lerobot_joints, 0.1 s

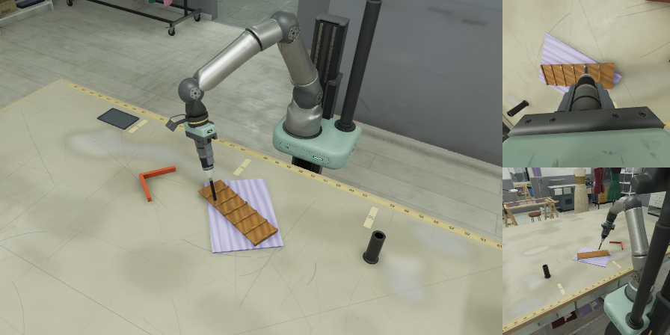R joints 11 27 -13 90 26 67 -12, 571 -130 181, 11 29 -95, -36 -88 -31, 36. Torso joints 405. Base. Camera 1444 443 1030, -69 -33 -65, -47 88 5
{"j1.pos": 11.3, "j2.pos": 26.8, "j3.pos": -13.3, "j4.pos": 90.1, "j5.pos": 26.2, "j6.pos": 66.5, "j7.pos": -12.2, "grip.pos": 33, "t1.pos": 405.2, "forward.pos": 0.0, "left.pos": 0.0, "turn_left.pos": 0.0}

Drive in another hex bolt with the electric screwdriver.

{"j1.pos": 6.2, "j2.pos": 26.4, "j3.pos": -15.4, "j4.pos": 88.8, "j5.pos": 19.2, "j6.pos": 66.5, "j7.pos": -5.6, "grip.pos": 0, "t1.pos": 405.4, "forward.pos": 0.0, "left.pos": 0.0, "turn_left.pos": 0.0}
